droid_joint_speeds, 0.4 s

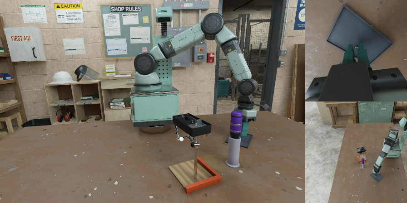R joints -73 59 -14 98 22 27 134, 228 403 40, 2 -4 -100, -100 -4 -2, 12. Camera 917 -73 391, -97 7 -24, 8 100 -4

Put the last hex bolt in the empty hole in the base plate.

[0.07, -0.02, 0.11, -0.02, -0.42, 0.00, -0.70, 0.87]
